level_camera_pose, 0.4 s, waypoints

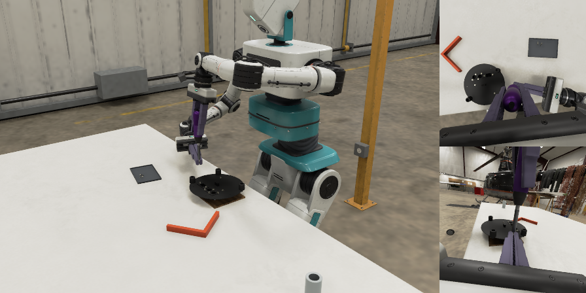R -93 675 1512, 25 16 -96, -97 0 -25, 2. L -93 545 1500, -14 98 -10, -57 0 82, 33. Base. Camera 751, -1 38 93, 100 2 0
R477669628525516404403500475002 L477636625486598490443500582033 B500500500

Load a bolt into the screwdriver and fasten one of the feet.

R477668628525514404403500475000 L477637625485598490443499582023
